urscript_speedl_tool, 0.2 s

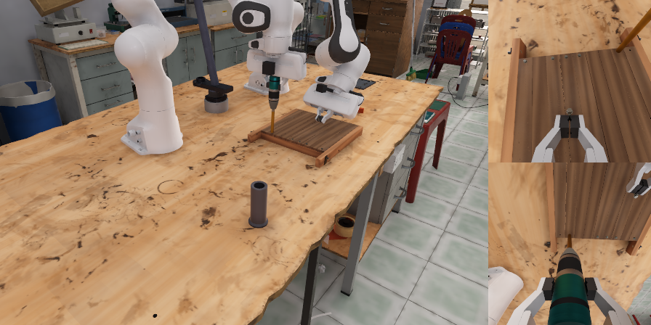R 99 360 1122, -1 100 -1, 81 0 -59, 35. L 264 482 1137, -51 71 -48, -69 -1 73, 2. Camera 560, 0 50 87, 100 0 0

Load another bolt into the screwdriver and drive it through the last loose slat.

speedl(in_tool([0.000, 0.000, 0.000, 0.00, 0.00, 0.00]), a=5) # right
rq_move(254) # right
speedl(in_tool([-0.041, -0.004, 0.050, -0.02, 0.02, 0.02]), a=5) # left
rq_move(246) # left
